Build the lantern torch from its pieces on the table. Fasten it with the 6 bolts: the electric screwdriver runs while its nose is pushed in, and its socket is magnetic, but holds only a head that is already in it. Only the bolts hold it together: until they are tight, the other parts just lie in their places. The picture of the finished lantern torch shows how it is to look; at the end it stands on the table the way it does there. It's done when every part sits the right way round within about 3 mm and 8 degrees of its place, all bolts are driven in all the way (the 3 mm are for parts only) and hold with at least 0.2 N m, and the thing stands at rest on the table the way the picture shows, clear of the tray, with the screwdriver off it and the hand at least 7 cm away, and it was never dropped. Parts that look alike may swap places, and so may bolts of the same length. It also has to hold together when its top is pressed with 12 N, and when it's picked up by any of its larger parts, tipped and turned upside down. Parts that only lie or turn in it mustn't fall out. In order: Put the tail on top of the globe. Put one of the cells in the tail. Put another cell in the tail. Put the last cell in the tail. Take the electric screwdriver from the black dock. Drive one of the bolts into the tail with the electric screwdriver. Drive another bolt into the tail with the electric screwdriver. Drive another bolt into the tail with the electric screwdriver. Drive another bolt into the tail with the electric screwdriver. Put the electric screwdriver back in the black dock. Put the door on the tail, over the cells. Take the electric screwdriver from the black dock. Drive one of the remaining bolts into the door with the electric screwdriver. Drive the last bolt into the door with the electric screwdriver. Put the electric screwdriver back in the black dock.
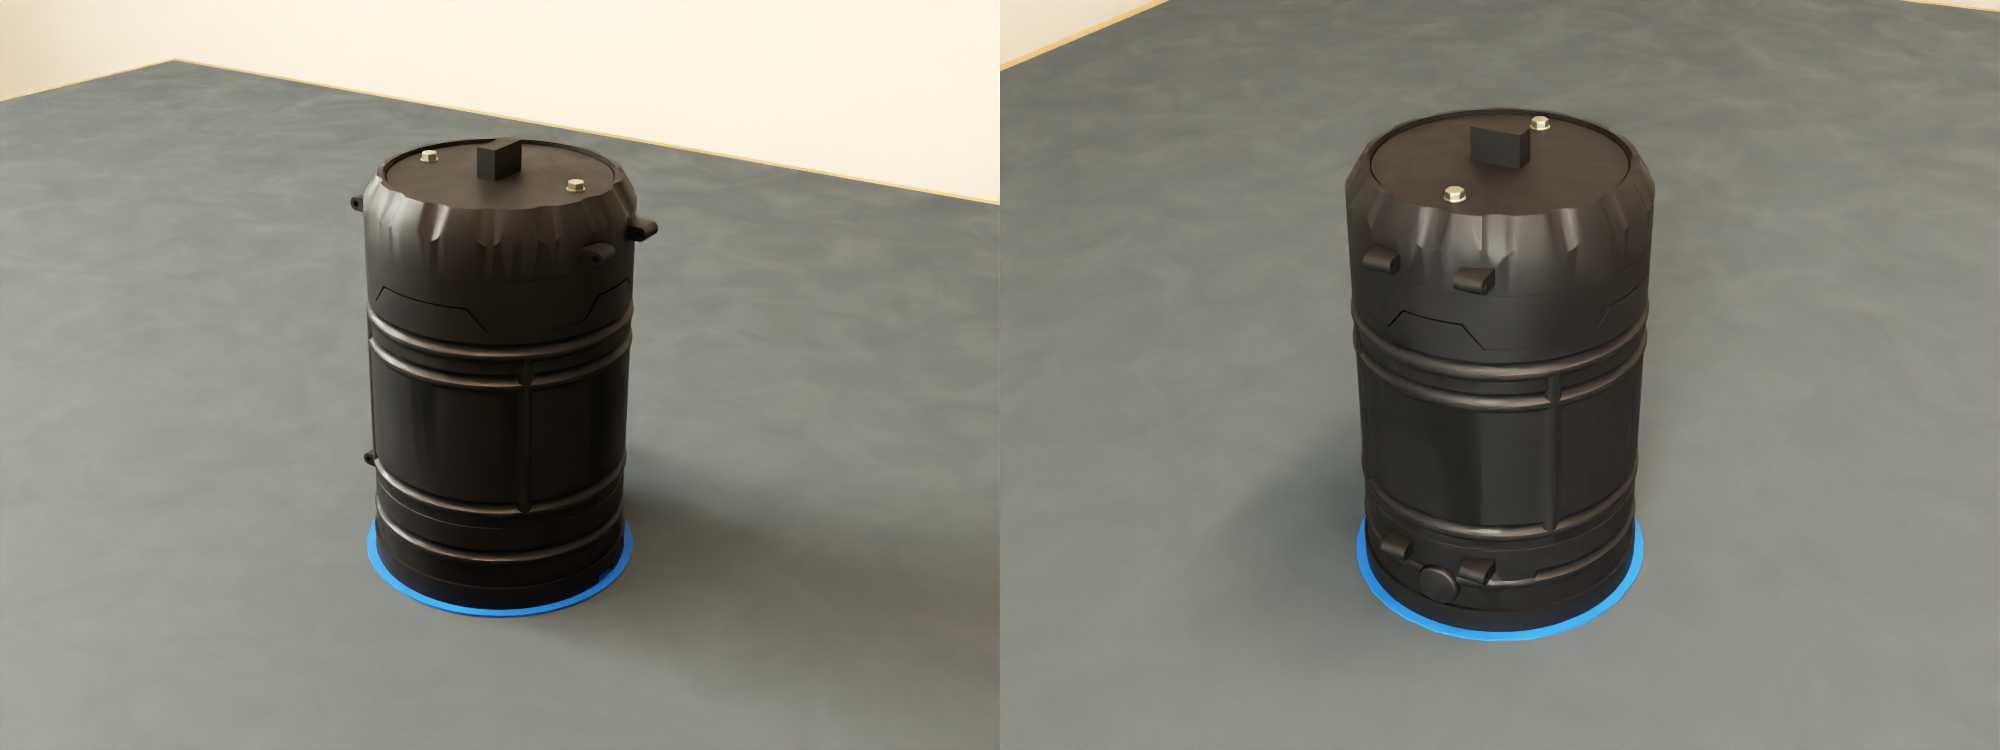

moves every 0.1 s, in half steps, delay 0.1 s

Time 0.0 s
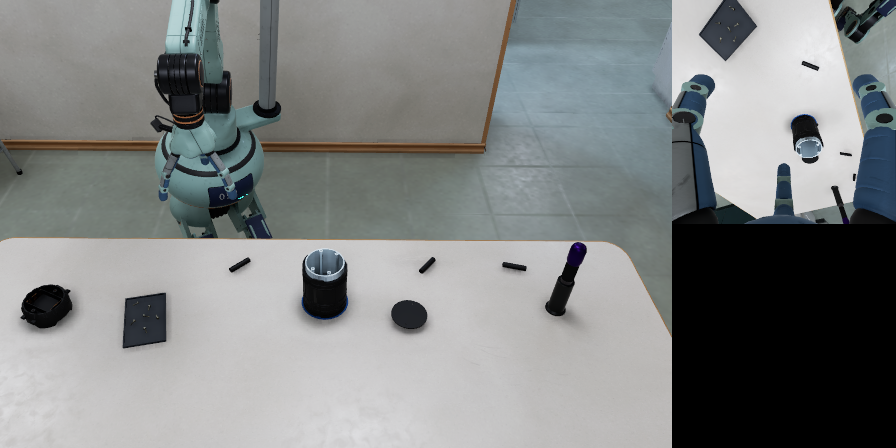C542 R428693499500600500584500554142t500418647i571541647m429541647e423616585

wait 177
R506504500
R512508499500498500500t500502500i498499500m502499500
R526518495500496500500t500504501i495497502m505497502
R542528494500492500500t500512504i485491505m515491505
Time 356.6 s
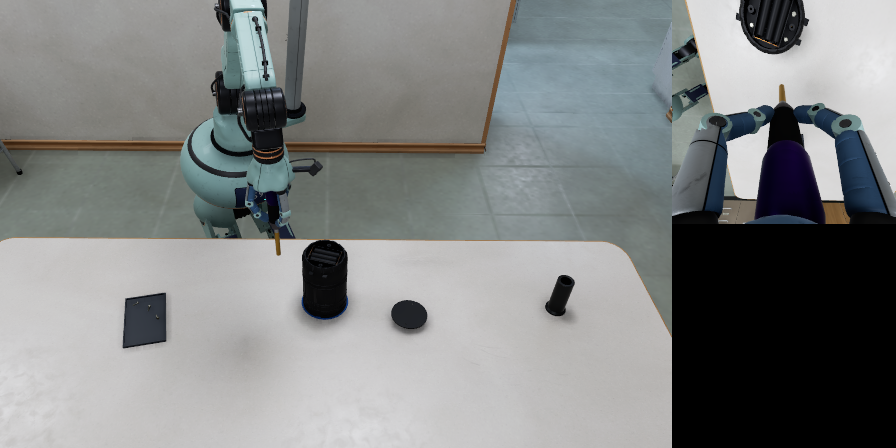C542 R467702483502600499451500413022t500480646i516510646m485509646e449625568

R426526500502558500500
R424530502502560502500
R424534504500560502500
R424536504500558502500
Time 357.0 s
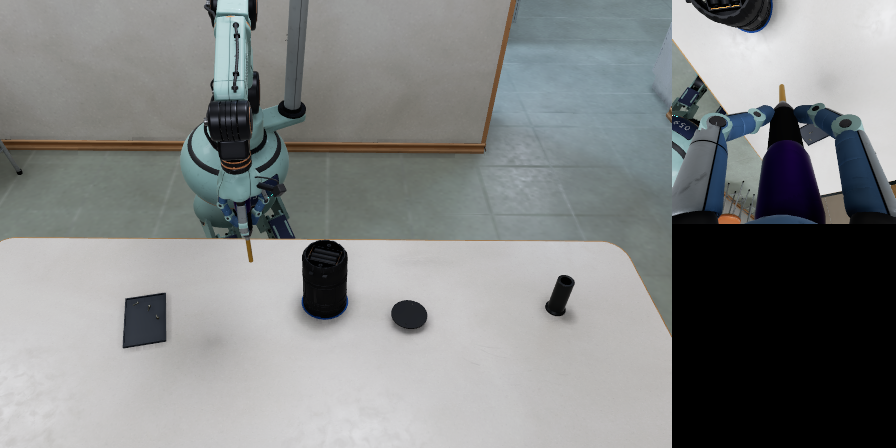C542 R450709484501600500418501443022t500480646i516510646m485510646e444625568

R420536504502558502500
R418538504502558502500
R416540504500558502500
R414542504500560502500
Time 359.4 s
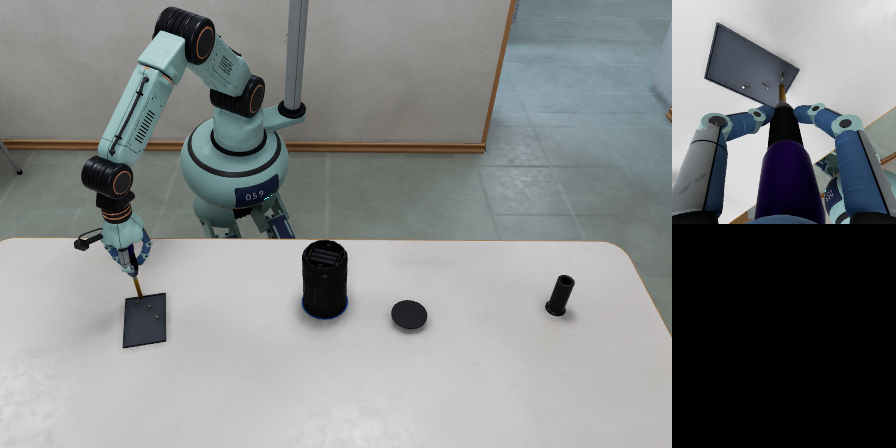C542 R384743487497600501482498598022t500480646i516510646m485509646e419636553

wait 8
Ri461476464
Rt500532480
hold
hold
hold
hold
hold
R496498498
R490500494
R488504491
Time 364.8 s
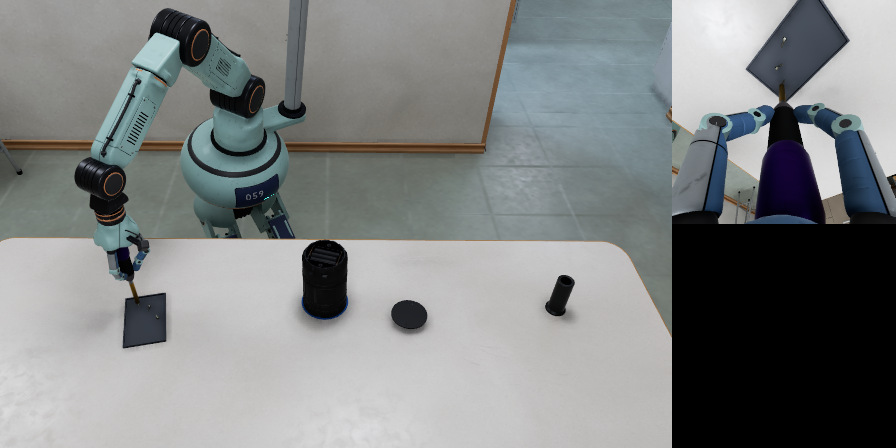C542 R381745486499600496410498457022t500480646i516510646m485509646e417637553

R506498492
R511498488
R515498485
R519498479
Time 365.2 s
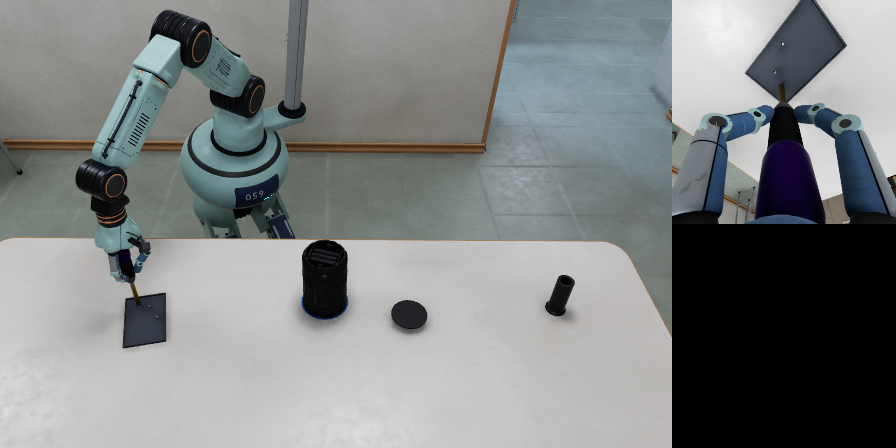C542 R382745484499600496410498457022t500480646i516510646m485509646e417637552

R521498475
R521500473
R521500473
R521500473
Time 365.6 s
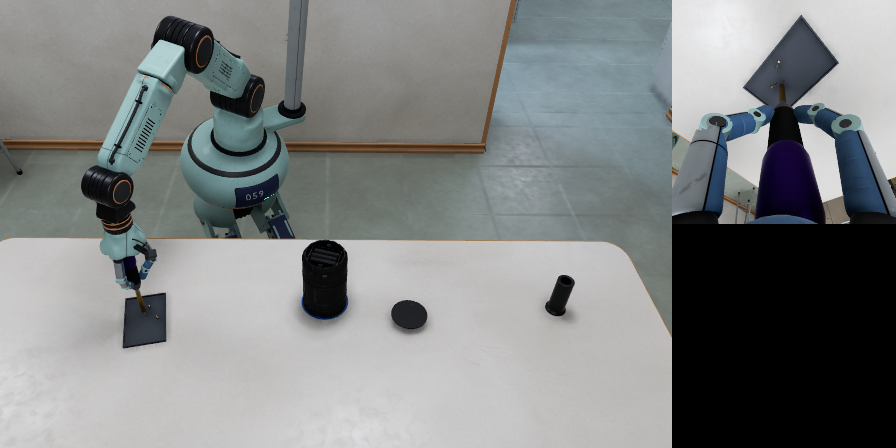C542 R387745478499600496410498457022t500480646i516510646m485509646e418639550

R523500471
R523500473
R523498475
R523498475m536480469
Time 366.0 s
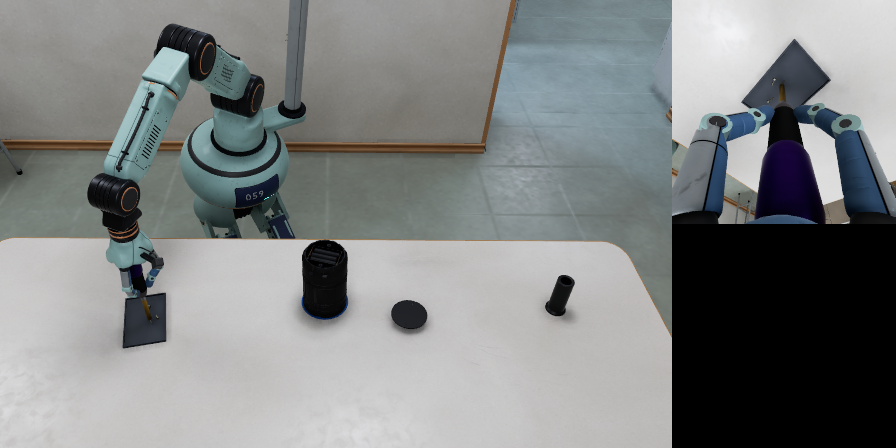C542 R391745473499600496410498457022t500480646i516510646m485509646e420642547

R521498473
R521500473
R521500475
R519498479498510500500
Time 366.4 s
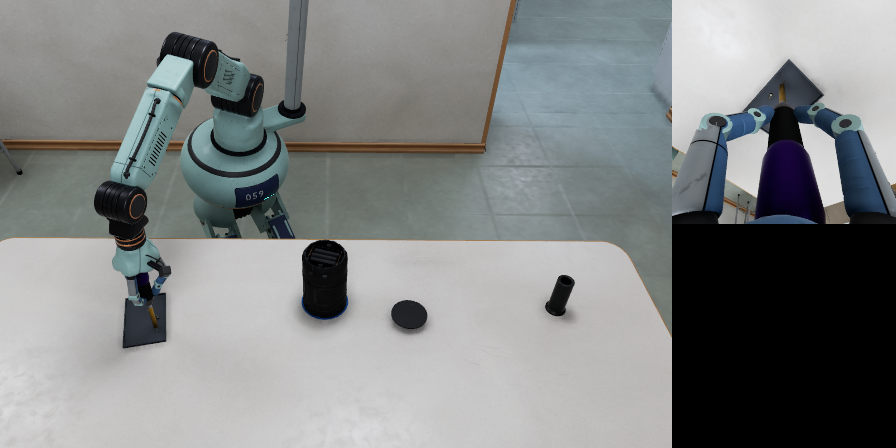C542 R397745467499600496410498457022t500480646i516510646m485509646e422645544

R517500485498522498500
R517500489500528498500
R516500493500530500500
R514500491500522500500
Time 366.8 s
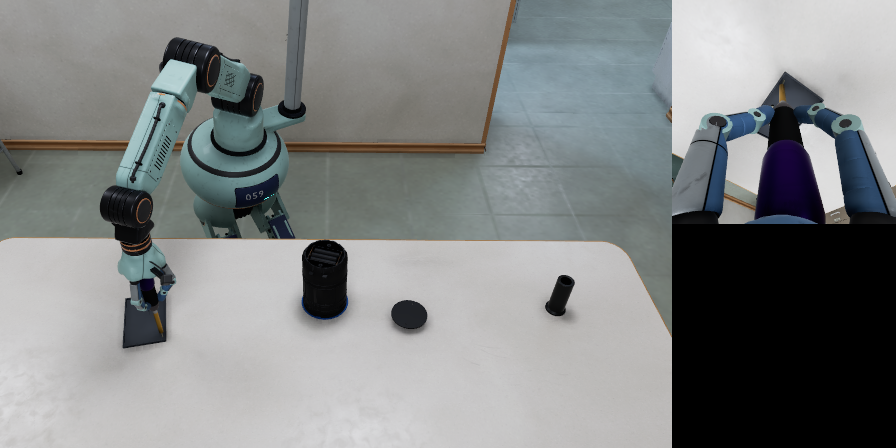C542 R400745464499600496405498469022t500480646i516510646m485509646e423647542

R510500490500510500500
R508498492
Rt500531480
R500494502m536479468
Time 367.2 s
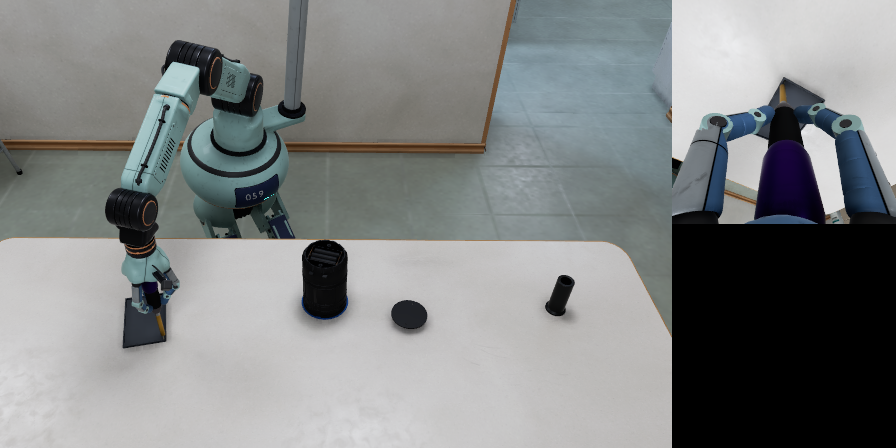C542 R402745462498600497402497480022t500481646i516511646m485510646e424648541

R496490504
R487486511
R481484519498500498500
R487488515
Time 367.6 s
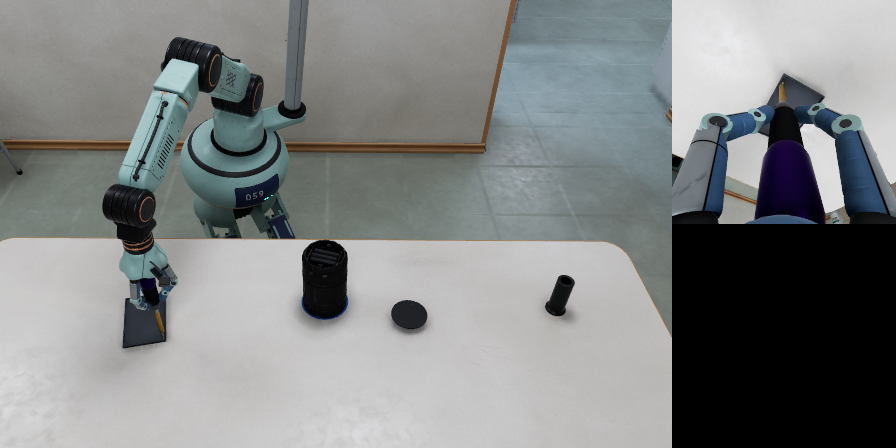C542 R401743463499600496402498480022t500481646i516510646m485510646e424647542

hold
R500498498
hold
hold
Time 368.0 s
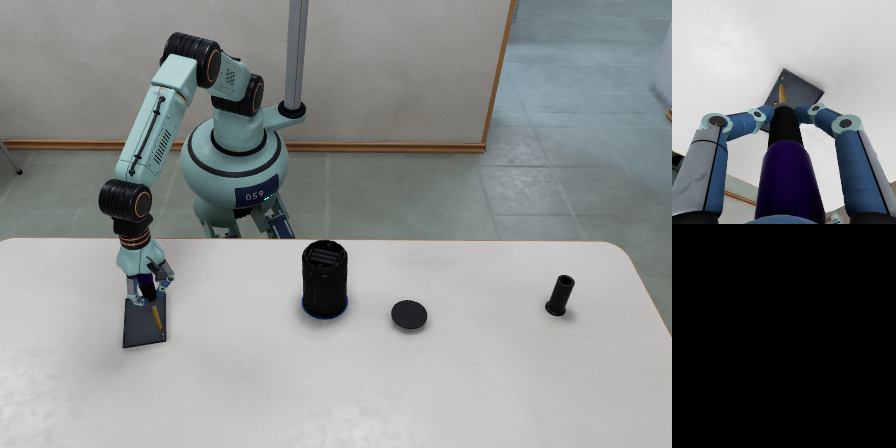C542 R399742465499600496402498480022t500481646i516510646m485510646e423645544

hold
hold
hold
hold
Rm536479469
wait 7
R500498502
R498498506498502498500i461475463
R494498510492502496500
R489498519482504491500
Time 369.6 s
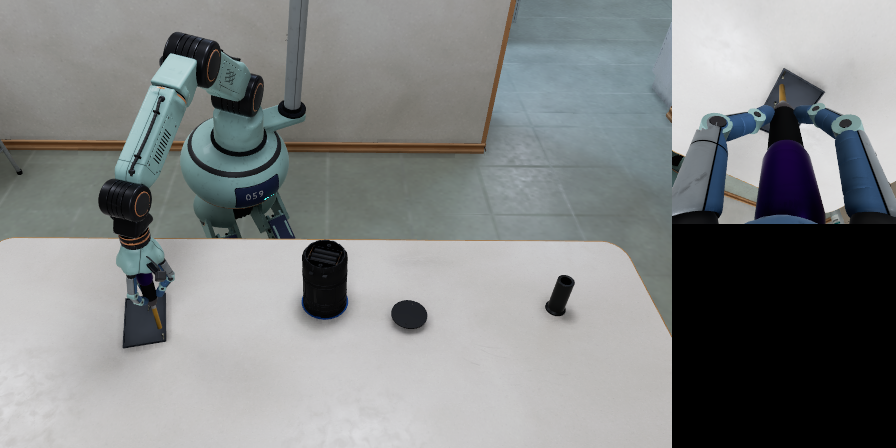C542 R399742465499600495402498480022t500480646i516510646m485509646e423645544

R484500531475506485500
R480504545467508480500m536480469
R478510551461510478500
R476516551461512476500
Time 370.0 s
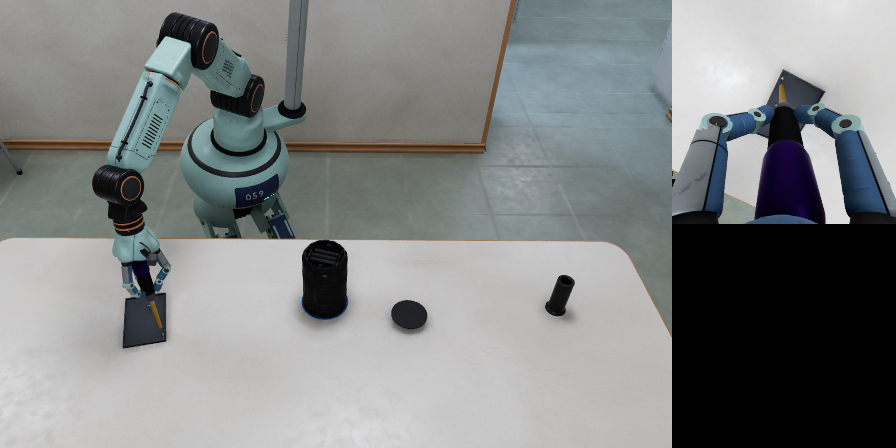C542 R397743471509597477401506484022t500481646i516510646m485509646e421636553

R476520545465510476500
R478526543463510476500
R480530541463508476500
R482534539463508474500
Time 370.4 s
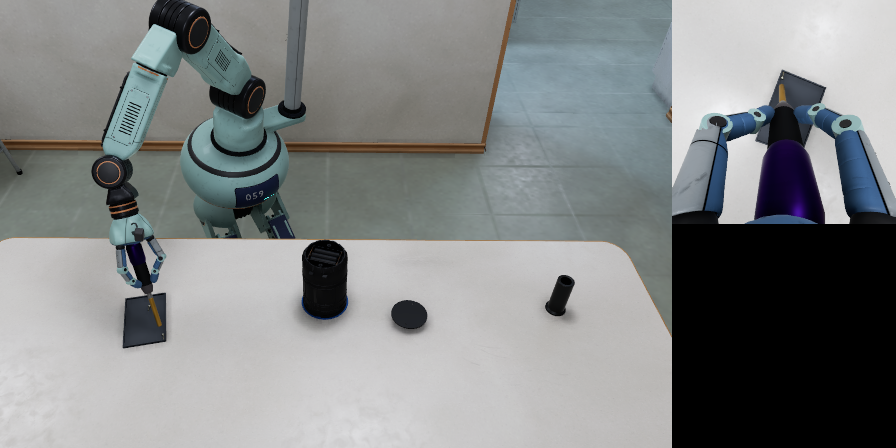C542 R392746479521586453402518488022t500481646i516510646m485510646e415632559

R482536535463506472500
R482538531465506474500
R483538527469506476500
R487532519475504481500
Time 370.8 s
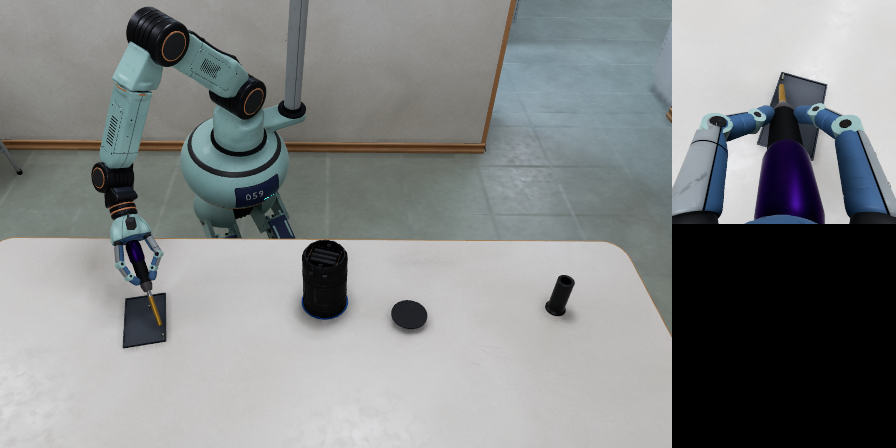C542 R389753486533564431407533487022t500481646i516510646m485510646e401639556

R491526516479502485500
R496518510486502491500
R496510506492502494500
R498504502
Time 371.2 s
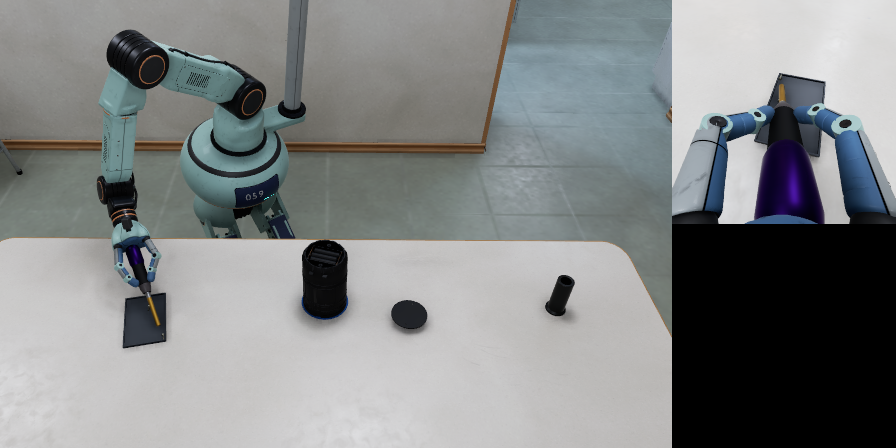C542 R386760490537545419411542483022t500481646i516510646m485510646e391650552

hold
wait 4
Ri462474463
hold
hold
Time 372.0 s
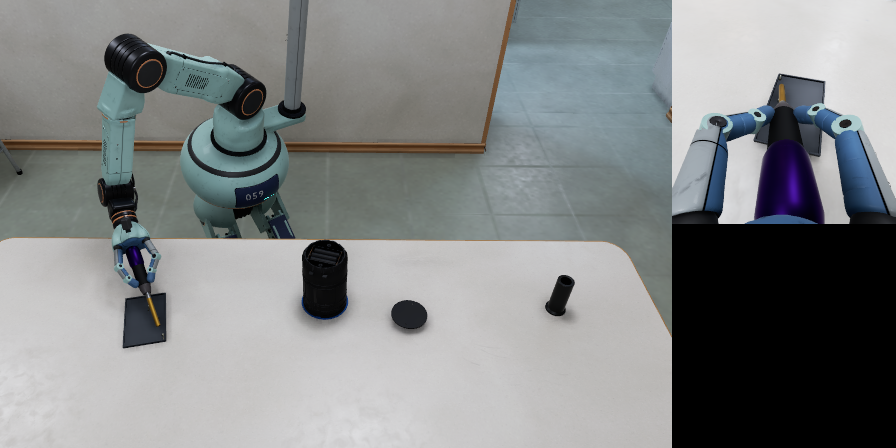C542 R386761490538544418412544482022t500481646i516510646m485510646e390651552

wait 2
R502500500
R506506496
R510510492m536479469
R512510493
R512508493
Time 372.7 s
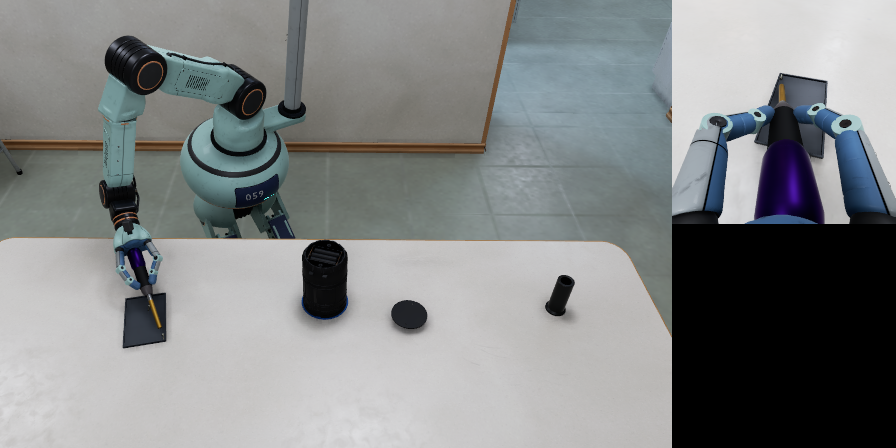C542 R387762490538544418412544482021t500481646i516510646m485510646e390652551

R512506493i461475463
R510504492
R508502494m534479470
R506502494
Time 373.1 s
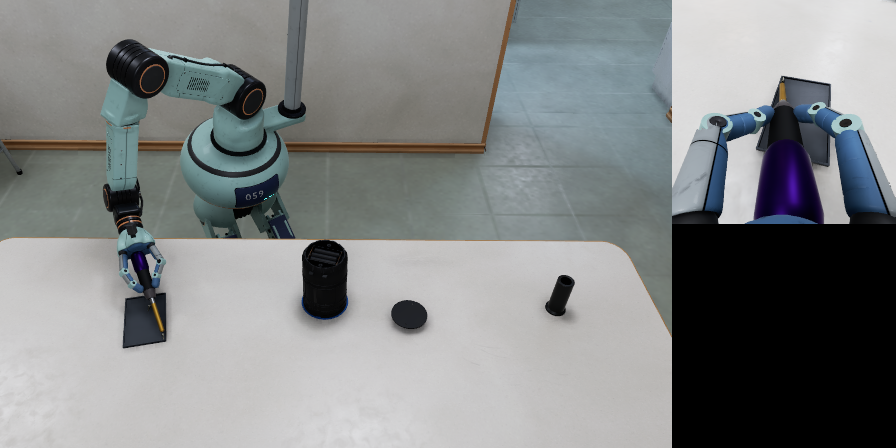C542 R389763488537542418412544482021t500481646i517510646m486510646e391653549

hold
hold
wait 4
R504502498
R504502496
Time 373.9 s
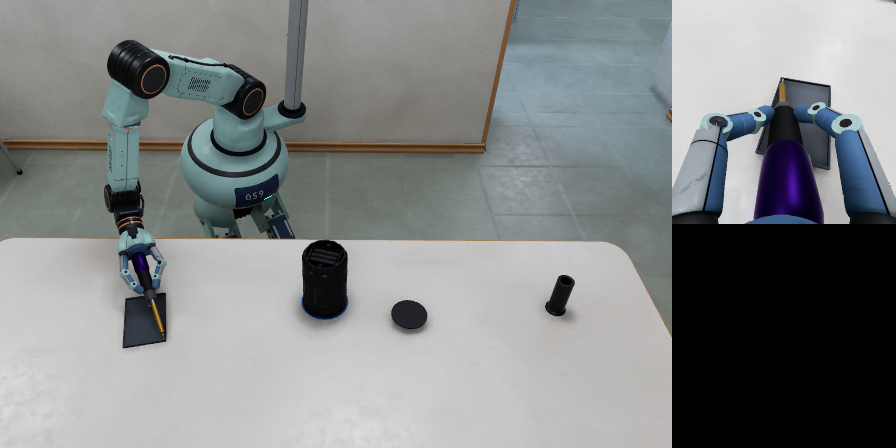C542 R389763487537542417412543483021t500481646i517510646m486510646e392653549

R504502494
R504502494
R504502494
R504502494m534478470
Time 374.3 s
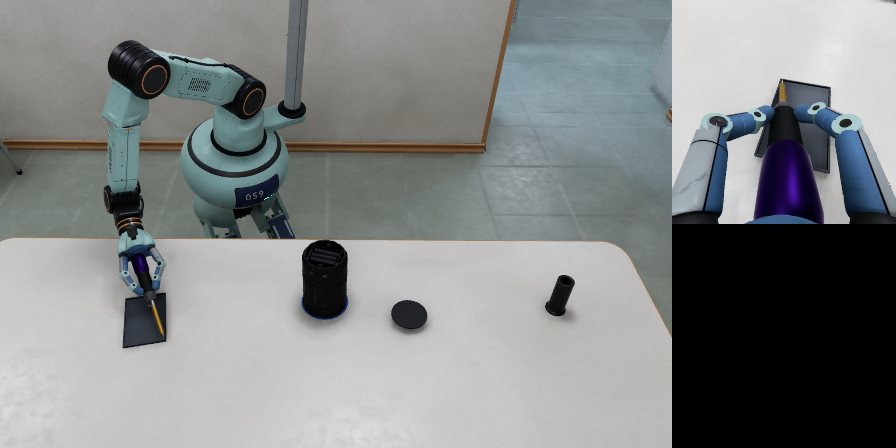C542 R390763486537542417412543483021t500481646i517510646m486510646e392654549

R500500500500500500500
R502502502502498500500
hold
Ri461475463
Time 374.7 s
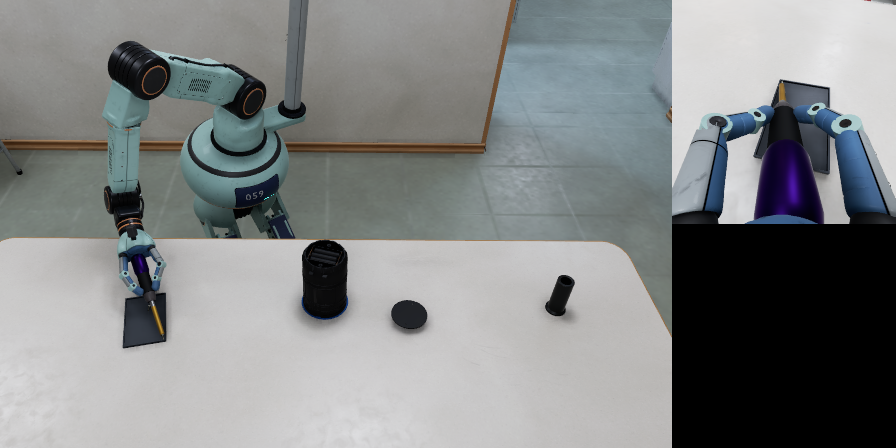C542 R389763486537542417412543483021t500481646i517510646m485509646e392654548

hold
hold
hold
hold
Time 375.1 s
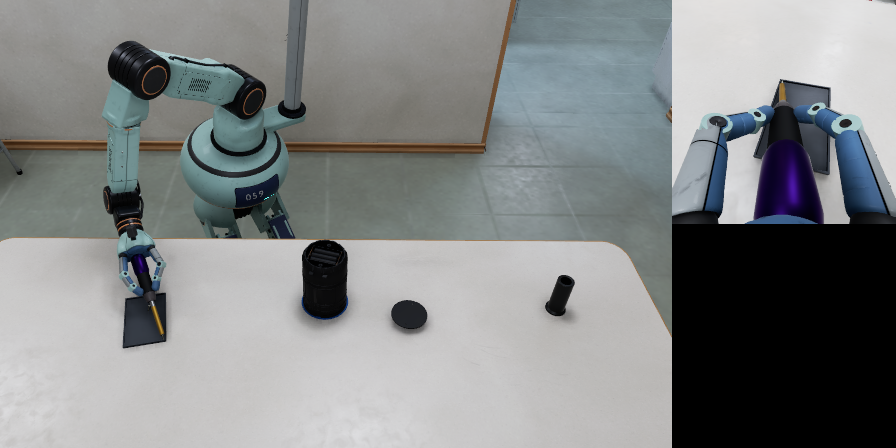C542 R390763486537542417412543483021t500481646i517510646m486509646e392654548

hold
hold
hold
hold
R504502500506500496500
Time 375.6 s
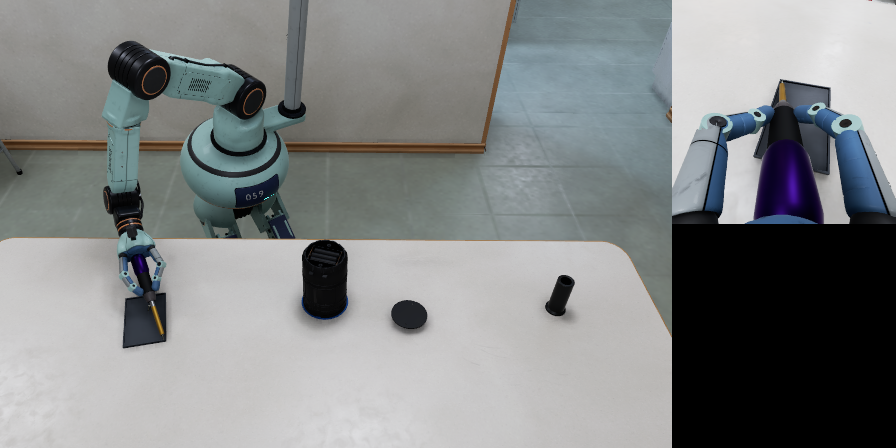C542 R390763486537542417412543483021t500481646i517510646m486509646e392654548

R504502500511504487500
R504502500513508479500
R504502500515510475500
R504502500515512475500
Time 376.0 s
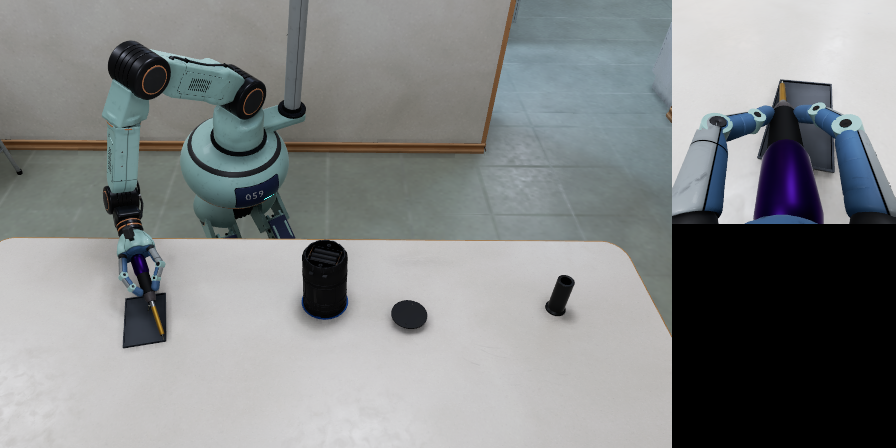C542 R390763486537542418415552488021t500481646i517510646m486510646e392654548

R504502500517512475500
R504502500517512475500
R504502502515512475500
R504502500515512475500
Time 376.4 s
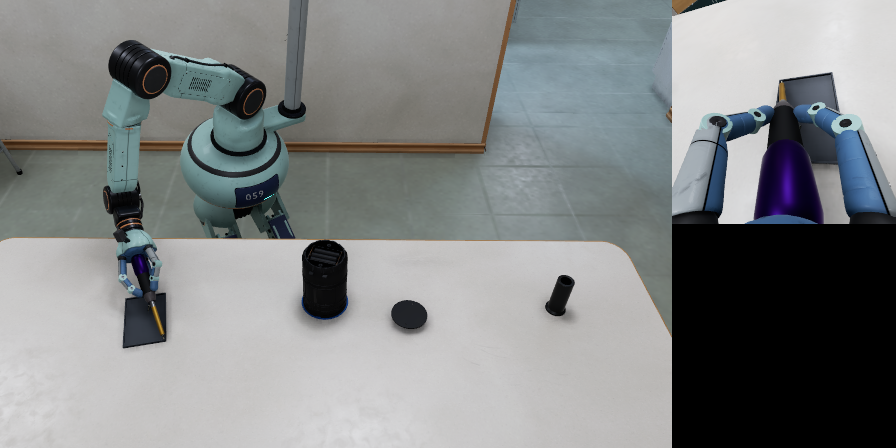C542 R390763486537543418427568502021t500481646i517510646m486509646e393653548

R504500500517512473500
R504500500515510475500
R504500500515510477500
R504500500513508481500i460476462
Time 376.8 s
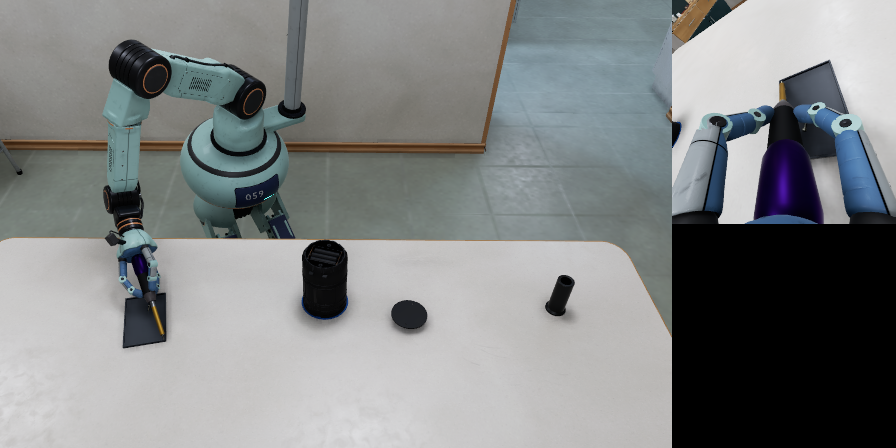C542 R390763486537543418442580516021t500481646i517510646m486509646e393653549

hold
hold
hold
hold
hold
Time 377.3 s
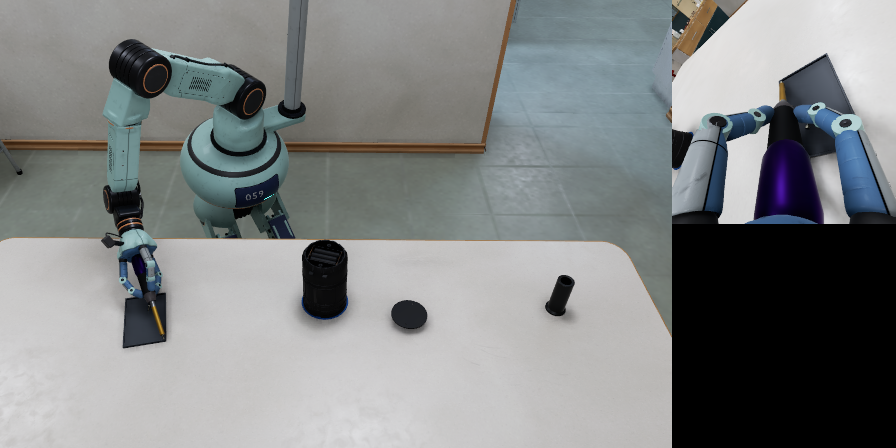C542 R390763486537544418450584522021t500481646i517510646m486509646e393653549

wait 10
R502500500t501531480
R500496502t501531480
R496492504t501531480m534478470
R498480504506498502500t501531480
R502466502508498504500t501531480
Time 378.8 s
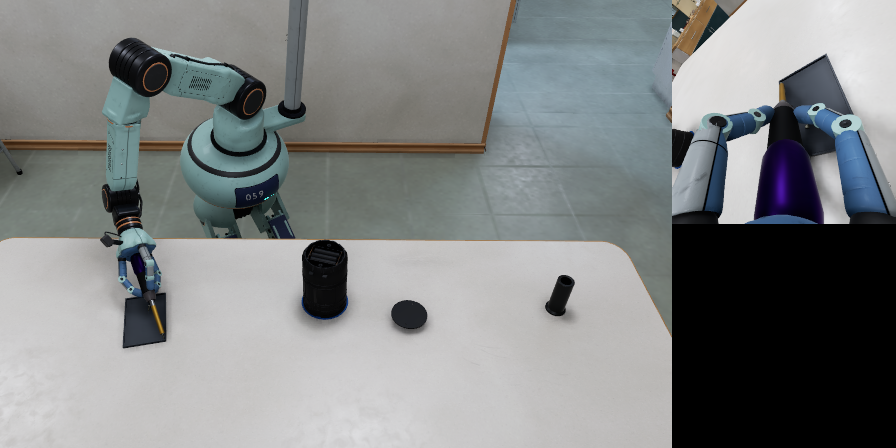C542 R389762486538545419449583523021t500481646i516511646m485509646e393652549

R510454496515496513500t501531480i461475462
R517442489525494519500t501531480
R523434481533492526500t501531480
R529432471537490530500t501531480
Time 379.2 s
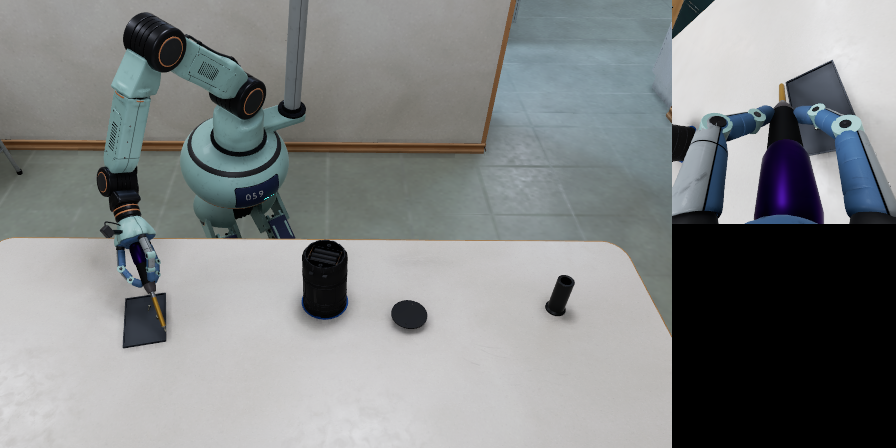C542 R391753485535556425442576530021t500481646i516511646m485509646e402640555

R530436467537490530500t501531480
R530442465537492530500t501531480
R530446465535492528500t501531480m535479469
R530450463533490524500t501531480
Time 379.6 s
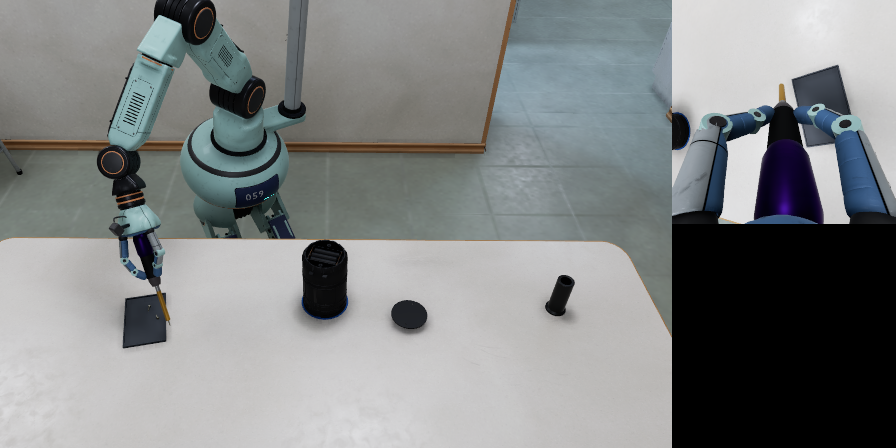C542 R399739479523583450424548544021t500481646i516511646m485509646e418628563

R530458463535490522500t501531480i462474462
R530464459537488524500t501531480
R528470461535488524500
R524478465533490520500m535479470
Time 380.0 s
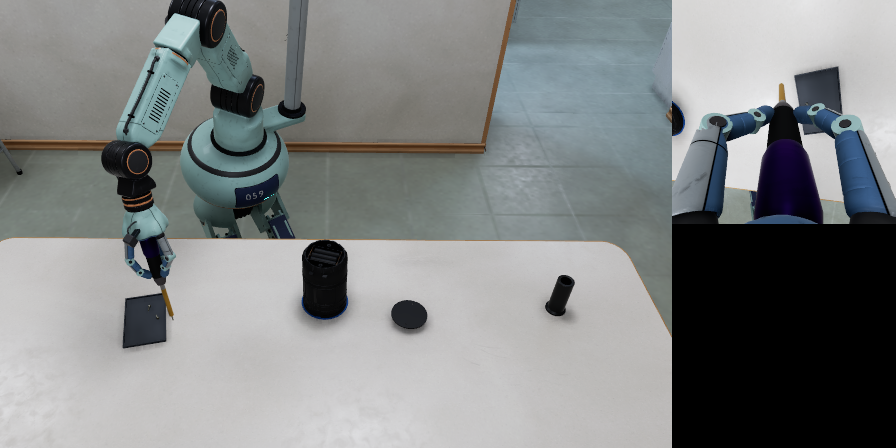C542 R404731472512595471415525546021t500481646i516510646m485509646e425629560

R522482469531492518500
R519488475525492515500
R515494483518494509500
R509496488512498505500
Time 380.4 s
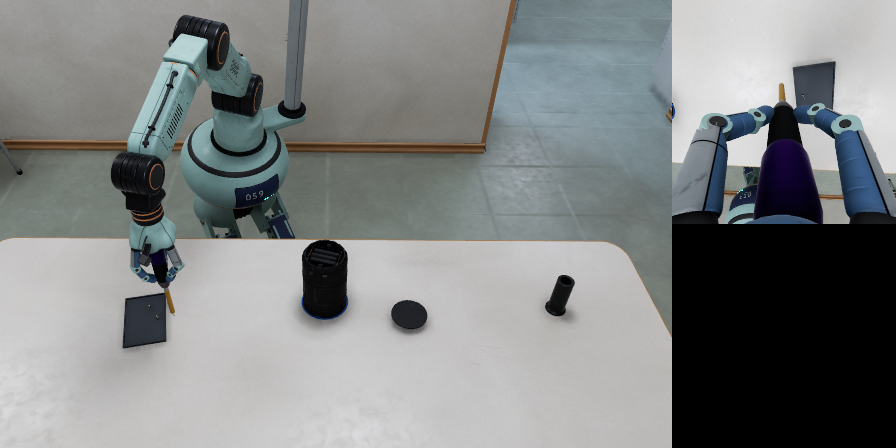C542 R409728465499600495409501542021t500481646i516510646m485509646e428638550

R504498494506498502500
Rt501531480
Rt501531480
Rt501531480
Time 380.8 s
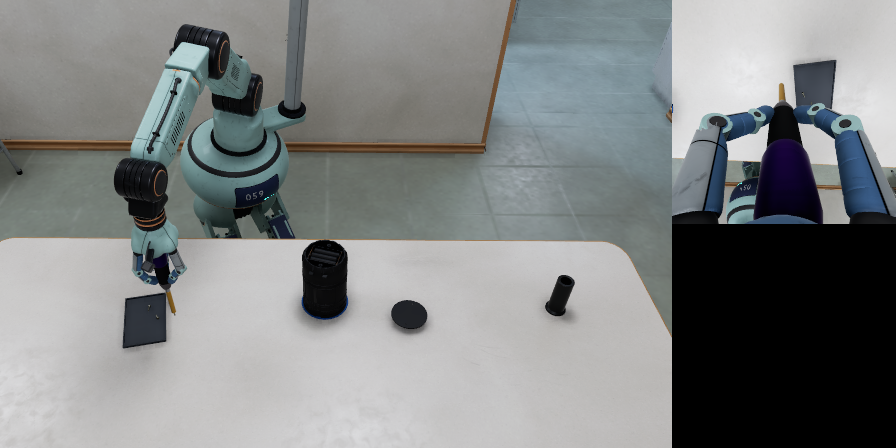C542 R410728464498600500409498541021t500481646i516510646m485509646e428642547

Rt501531480
Rt501531480
Rt501531480
Rt501531480
Rt501531480
Rt501531480
Rt501531480
Rt501531480
R504494500t501531480
R510488502500498500500t501531480
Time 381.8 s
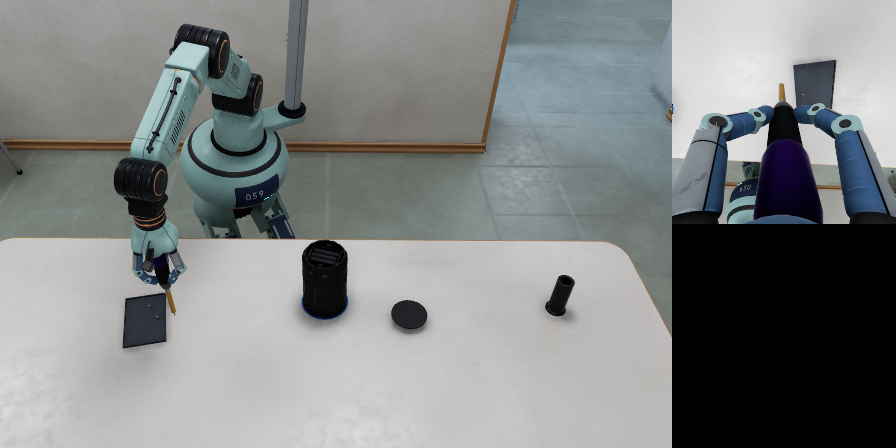C542 R410728464498600499409498541021t500481646i516510646m485509646e428641547

R522480507500494500500t501531480
R537468516500490500500t501531480
R553460523500486500500t501531480
R569454525500482500500t501531480
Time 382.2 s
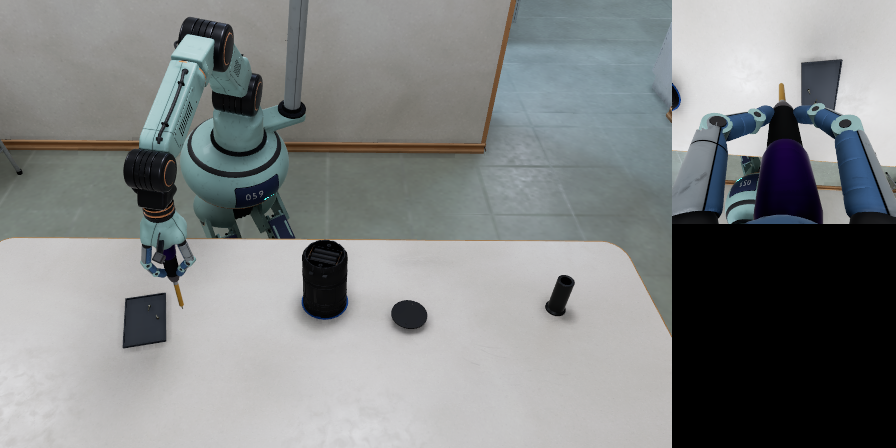C542 R416722467498600499407498536021t500481646i516510646m485509646e431639549

R577452526500480500500t501531480
R575454526500482500500t501531480
R577454526500482498500t501531480
R579456526502482498500t501531480
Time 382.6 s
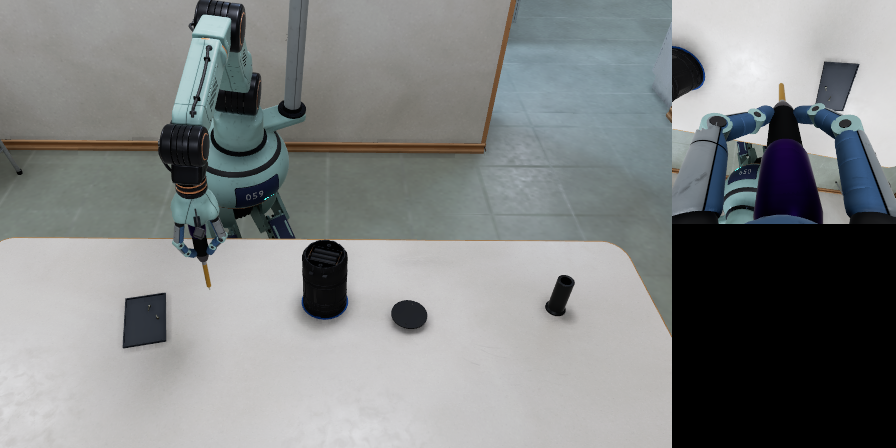C542 R432713472498600498403498523021t500481646i516510646m485509646e438632557

R581458526502482500500t501531480
R583462528500484500500t501531480
R585462530500484498500t501531480
R585464532500484498500t501531480
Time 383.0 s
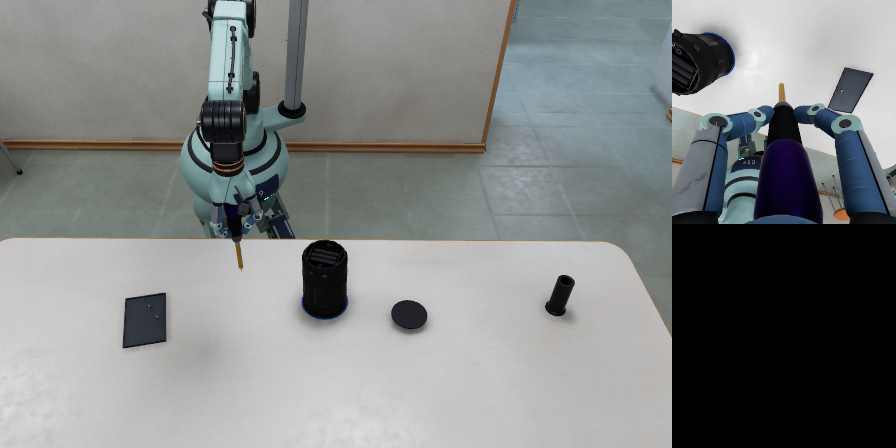C542 R448705477498600498401498511021t500481646i516510646m485509646e444627564

R587466532500484500500t501531480
R585470528500484500500t501531480i462474462
R587474528502482498500t501531480
R585478530502482498500t501531480
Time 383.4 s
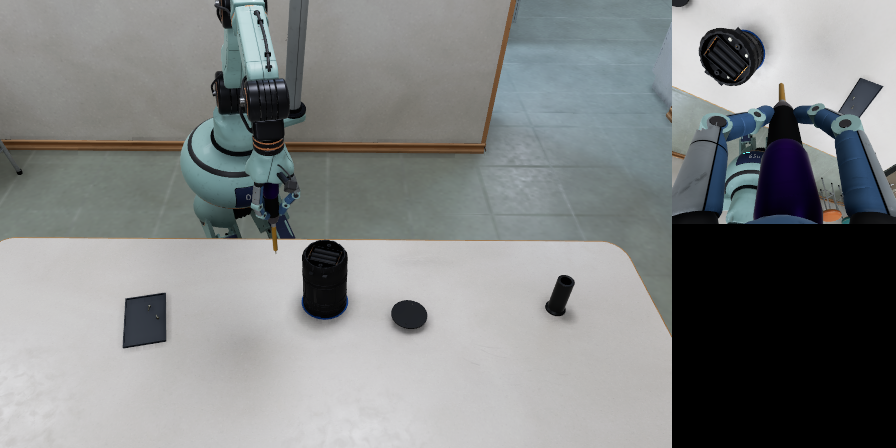C542 R469697485498600498400498497021t500481646i516510646m485509646e449624570

R587482530500480498500t501531480
R587488530500478500500t501531480m535480470
R583498528500478500500t501531480
R575512526500476498500t501531480
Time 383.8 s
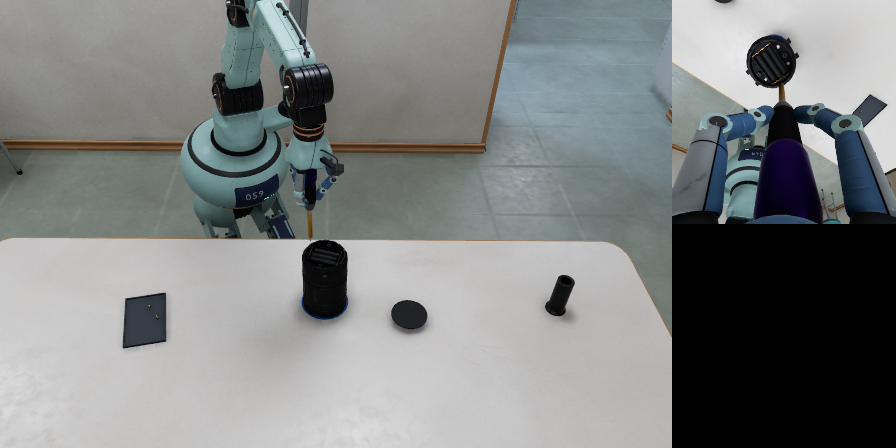C542 R486694491498600498401498483021t500481646i516510646m485509646e454624572

R559520521500478498500t501531480
R539524514500482500500t501531480
R522522509500488500500t501531480
R510516504500494498500t501531480
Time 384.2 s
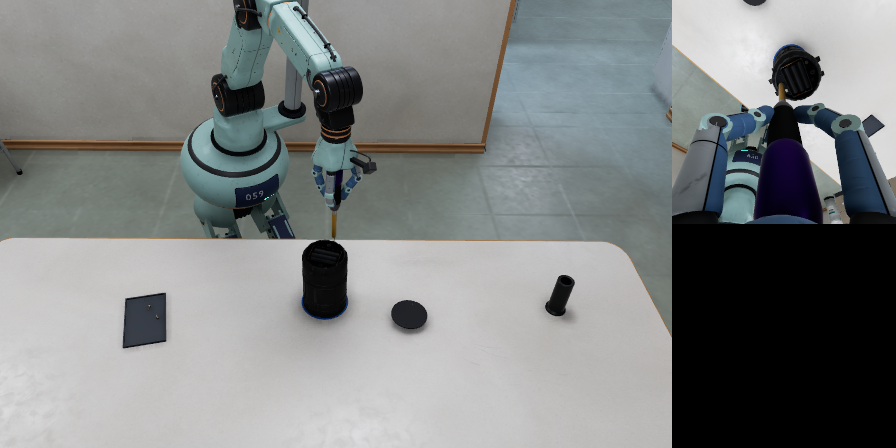C542 R500699496498600498406497466021t500481646i516510646m486509646e458625572

R502508502t501531480m534479470
R500504500t501531480
Rt501531480
Rt501531480
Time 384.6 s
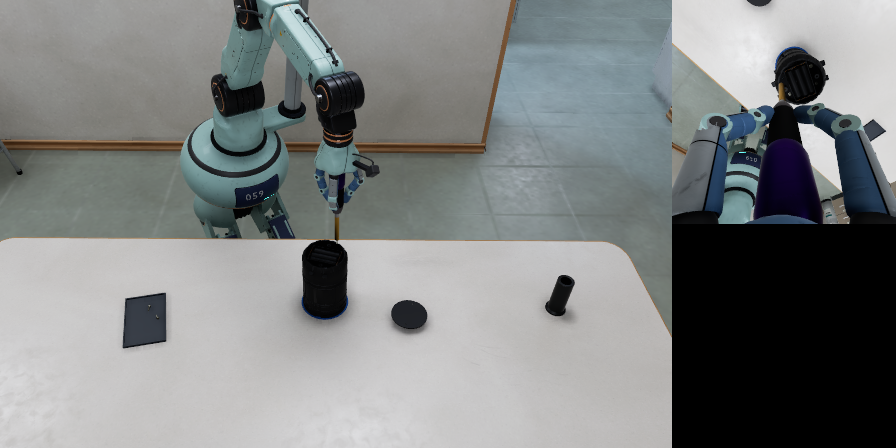C542 R501701496499600498406498465021t500481646i516510646m485509646e459625572

Rt501531480
Rt501531480
Rt501531480
Rt501531480
Rt501531480
Rt501531480
Rt501531480
Rt501531480
Rt501531480
Rt501531480
Rt501531480
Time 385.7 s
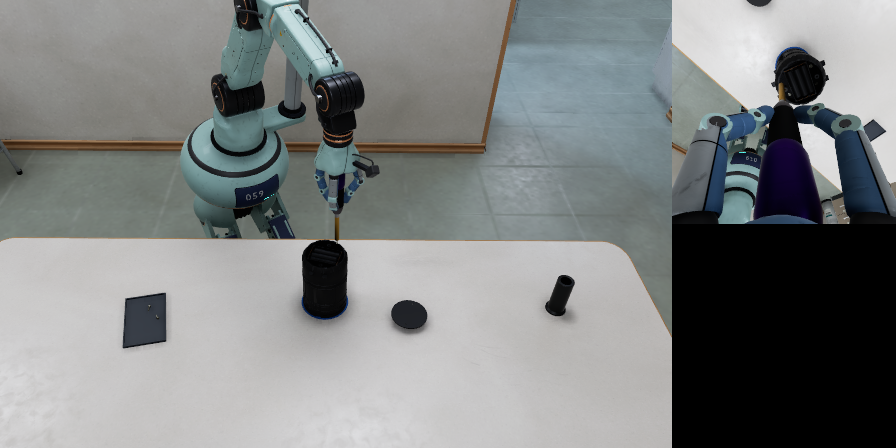C542 R501701496499600498406498465021t500481646i516510646m485509646e459625572

Rt501531480
Rt501531480
Rt501531480
Rt501531480
Rt501531480
Rt501531480
Rt501531480
Rt501531480
Rt501531480
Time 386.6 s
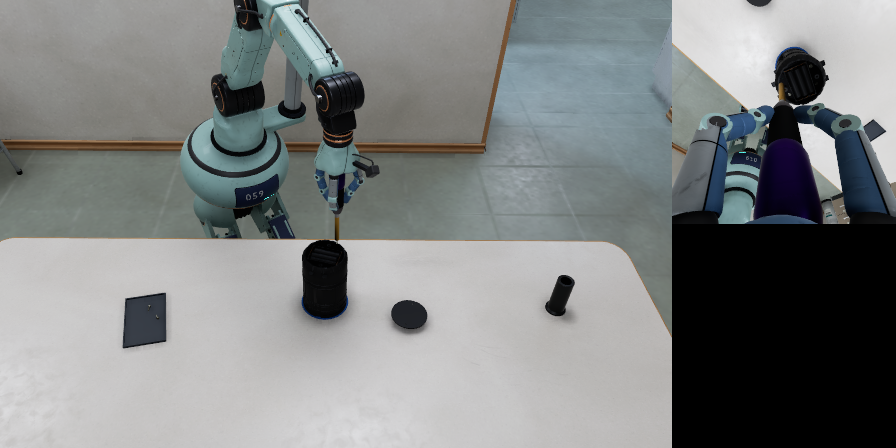C542 R501701496499600498406498465021t500481646i516510646m485509646e459625572

Rt501531480
Rt501531480
Rt501531480
Rt501531480
Rt501531480
Rt501531480
Rt501531480
Rt501531480
Rt501531480
Rt501531480
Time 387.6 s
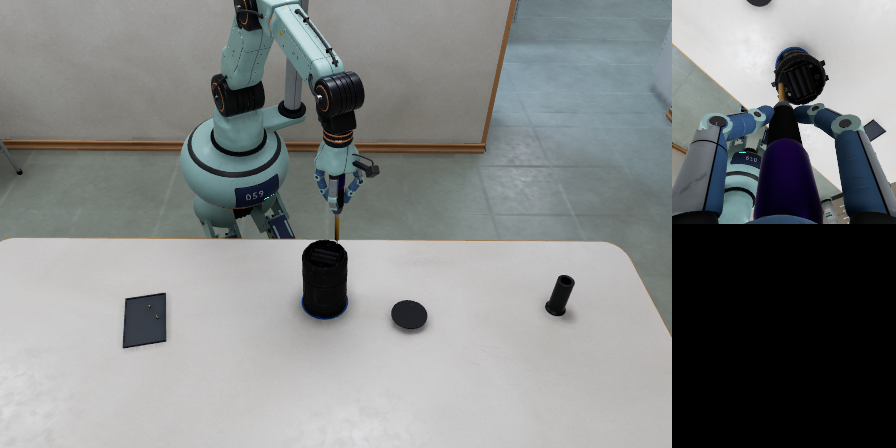C542 R501701496499600498406498465021t500481646i516510646m485509646e459625572

Rt501531480
Rt501531480
Rt501531480
Rt501531480
Rt501531480
Rt501531480
Rt501531480
Rt501531480
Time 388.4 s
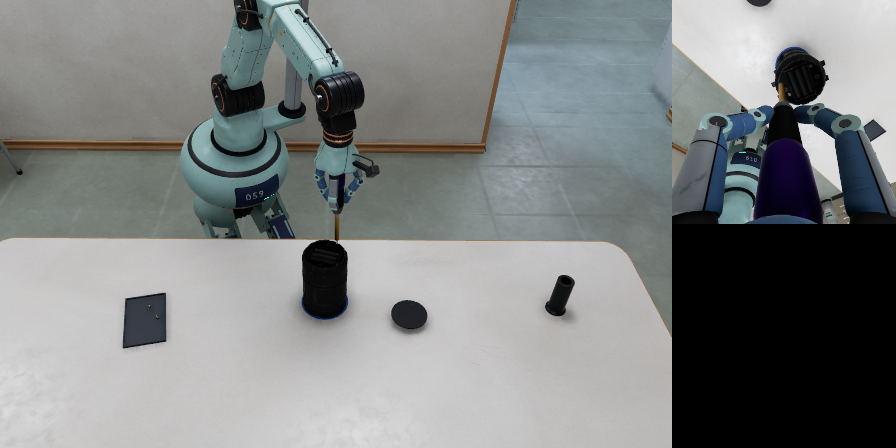C542 R501701496499600498406498465021t500481646i516510646m485509646e459625572

Rt501531480
Rt501531480
Rt501531480m534480471
Rt501531480
Rt501531480
Rt501531480i462474461
R500500498t501531480
